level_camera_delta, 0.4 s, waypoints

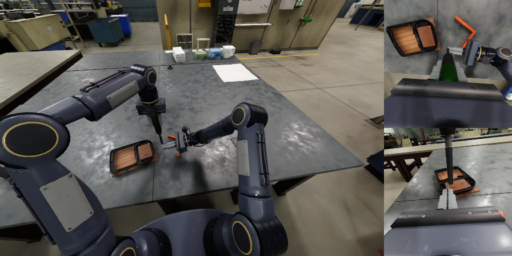R -154 597 424, -96 24 -15, -15 0 99, 2. L -166 416 431, 0 100 -1, 99 0 15, 30. Base. Head -9 46. Camera 686, 0 72 69, 100 0 0

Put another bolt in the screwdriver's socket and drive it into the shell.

R500497506500500500498 L500499500500500500470 B500500500
